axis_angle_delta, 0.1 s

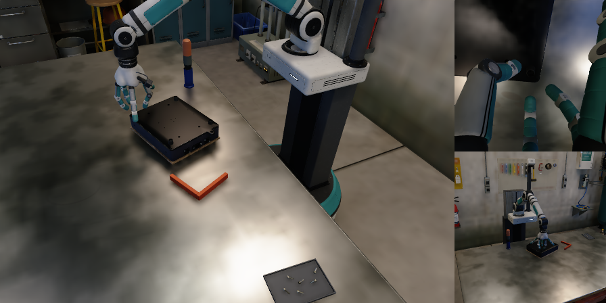R 726 -23 119, 0 -1 -100, 86 -51 1, 48, tips 0 -33 151, 108 -35 133, 19 25 150, -19 26 150, -106 -34 135. Base. Camera 875 1030 773, -34 -68 -65, -91 42 2

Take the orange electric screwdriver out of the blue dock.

gripper: 15.1; thumb: 0.0 -5.3 -0.3; index: -2.2 0.7 1.3; middle: 3.3 4.6 -0.3; ring: -3.3 4.6 -0.3; little: 2.0 0.6 1.1
base: 0.0 0.0 0.0
